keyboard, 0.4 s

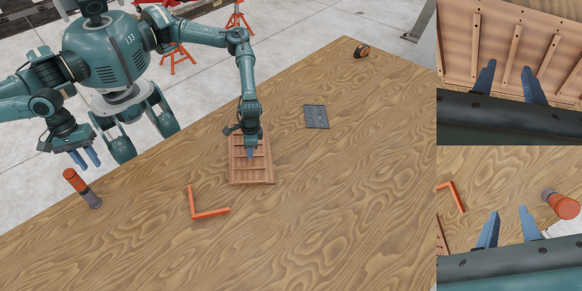R -423 607 461, 18 96 -22, -98 15 -14, 31. L 64 796 638, 0 100 0, 1 0 100, 40. Base. Camera 851, -5 76 64, 100 7 0

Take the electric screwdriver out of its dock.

R> a35 r6 w1 i5 e1 j4 z54
